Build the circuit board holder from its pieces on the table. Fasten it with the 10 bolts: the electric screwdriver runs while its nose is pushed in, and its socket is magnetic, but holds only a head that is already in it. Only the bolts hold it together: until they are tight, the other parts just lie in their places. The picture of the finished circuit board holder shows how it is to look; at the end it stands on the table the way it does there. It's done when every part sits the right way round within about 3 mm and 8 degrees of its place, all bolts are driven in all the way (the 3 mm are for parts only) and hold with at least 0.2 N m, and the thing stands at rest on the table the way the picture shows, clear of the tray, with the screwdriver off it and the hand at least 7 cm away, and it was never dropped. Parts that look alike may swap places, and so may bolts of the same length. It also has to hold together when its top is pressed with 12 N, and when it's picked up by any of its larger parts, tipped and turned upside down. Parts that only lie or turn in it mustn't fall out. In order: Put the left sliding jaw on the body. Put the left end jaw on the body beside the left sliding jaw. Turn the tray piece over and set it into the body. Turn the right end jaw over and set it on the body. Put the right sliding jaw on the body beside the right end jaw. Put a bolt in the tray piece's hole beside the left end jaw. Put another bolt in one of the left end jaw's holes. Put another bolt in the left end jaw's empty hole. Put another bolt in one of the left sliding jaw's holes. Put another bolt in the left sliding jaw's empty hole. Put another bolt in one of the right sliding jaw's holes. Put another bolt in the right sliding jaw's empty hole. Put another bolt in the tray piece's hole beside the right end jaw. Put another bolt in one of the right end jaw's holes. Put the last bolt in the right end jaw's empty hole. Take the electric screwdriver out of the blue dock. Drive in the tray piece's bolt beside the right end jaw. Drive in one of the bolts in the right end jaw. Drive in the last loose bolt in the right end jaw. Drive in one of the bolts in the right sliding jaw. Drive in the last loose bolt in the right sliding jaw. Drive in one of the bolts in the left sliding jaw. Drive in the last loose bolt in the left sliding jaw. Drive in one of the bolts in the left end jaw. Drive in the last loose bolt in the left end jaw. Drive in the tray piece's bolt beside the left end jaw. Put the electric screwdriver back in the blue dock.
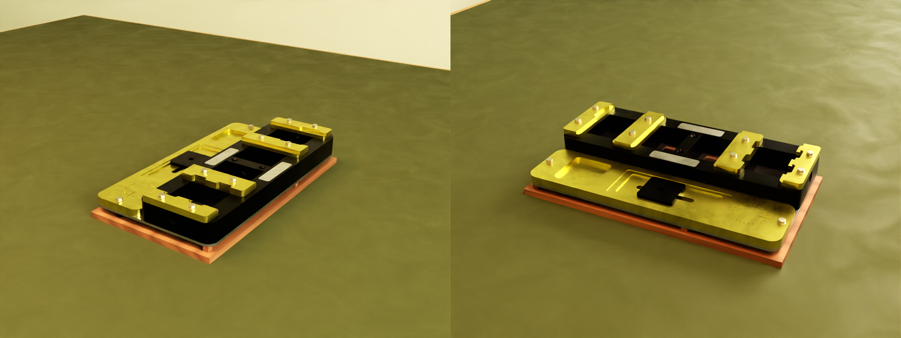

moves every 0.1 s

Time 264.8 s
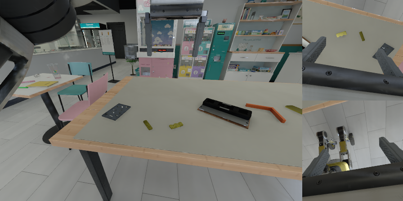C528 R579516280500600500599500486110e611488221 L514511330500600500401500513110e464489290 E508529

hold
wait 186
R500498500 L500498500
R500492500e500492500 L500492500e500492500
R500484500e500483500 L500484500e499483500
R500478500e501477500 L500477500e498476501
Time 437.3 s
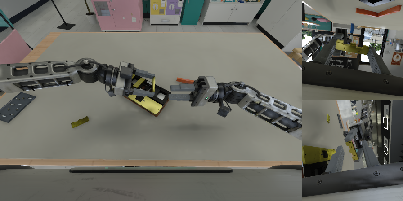C556 R517576304400500499500400500040e619564251 L503579317593537501503487599069e391541283 E500557

R524511463 L519515506509505527500
R521509469 L518515507509505528500
R517507477 L517514507508506528500e561436528
R510504487e507486494 L515513507507507528500
R503501495 L513513506506508528500
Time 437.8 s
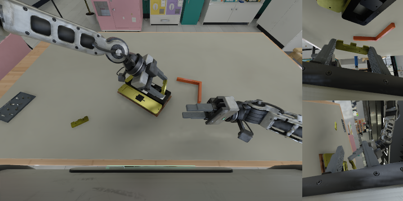C556 R527580290400500499500400500040e626553240 L513587320563577501524480595069e419508300 E500557

L511513506506509527500
L510515504505509527500
L508517503504510527500
L505521502503510526500
L501521501501509523500e545513501
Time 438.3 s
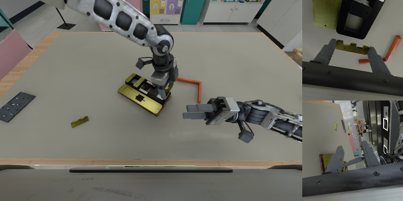C556 R527580290400500498500400500040e627553241 L518596322518598500549491587069e451501303 E500557

L498517500500507518500e530518502
L498510500500505511500
hold
L500501500
hold
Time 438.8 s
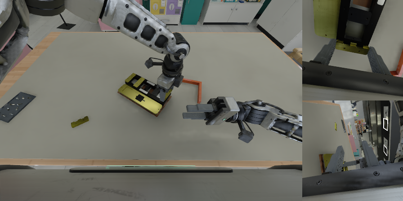C556 R527580290400500498500400500040e627553241 L517601323500600499556501583069e460506303 E500557

hold
hold
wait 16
L500502500501500500500e499503501
L499507500
L498511500501499500500e497510503
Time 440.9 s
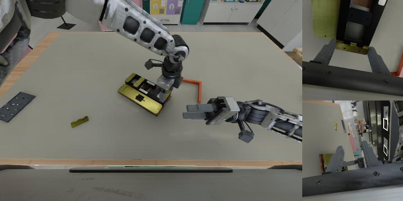C556 R527580290400500498500400500040e627552241 L517602323500600500555500583069e460507304 E500557

L499510501
L499508501501500499500e497508503
L500506501
L500505500
L500504500
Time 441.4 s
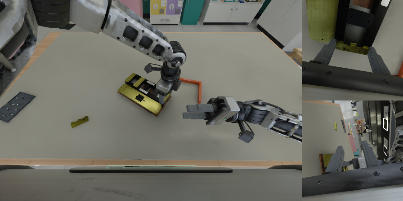C556 R527580290400500498500400500040e627552241 L517606323501600501555498583069e459511305 E500557

L500503500
hold
hold
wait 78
L500503500500500500514
L500503500500500500511
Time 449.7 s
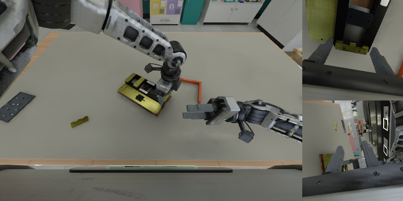C556 R527580290400500498500400500040e627552241 L517606323501600500555499583083e459511305 E500557

L499502499
L500490501501500500500
L500477501501500500505
L492472498500507500500
L482474495500517500500
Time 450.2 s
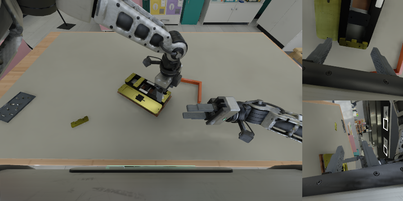C556 R527580290400500498500400500040e627552241 L514598322501600501561499579085e456506304 E500557

L471483492500530501500
L464493489500541501500
L459500487500547501500
L456501487500548501500
L455501487500549501500
